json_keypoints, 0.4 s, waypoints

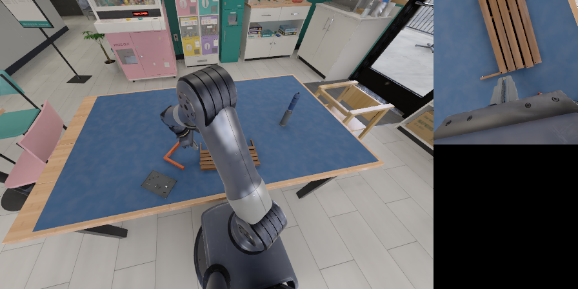R 466 156 78, -6 -32 -95, -99 12 3, 6. Base. Camera 13 139 687, 59 -12 -80, -20 -98 0
{"arm": {"points": [473.5, 194.2, 191.4, 479.0, 154.4, 77.6, 453.0, 157.4, 78.3]}, "base": [0.0, 0.0, 0.000]}

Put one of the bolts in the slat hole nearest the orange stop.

{"arm": {"points": [480.2, 187.2, 168.2, 487.1, 139.0, 57.8, 462.6, 142.5, 57.6]}, "base": [0.0, -0.9, 0.000]}
